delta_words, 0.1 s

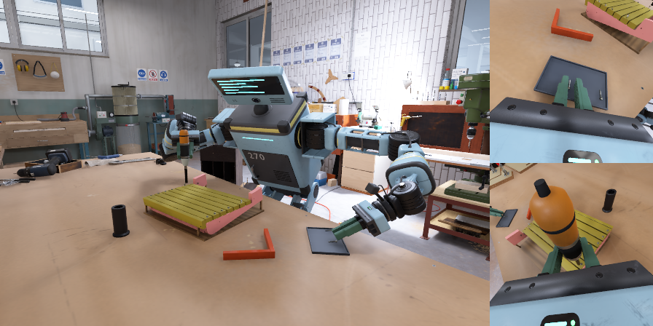R -233 203 1059, 11 56 -82, -99 0 -14, 35. L 260 361 715, -86 50 2, 2 0 100, 13. Base. Camera 1153, 0 22 98, 100 0 0

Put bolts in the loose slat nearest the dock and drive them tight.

R left 6 tipaway 0 close 35 L right 0
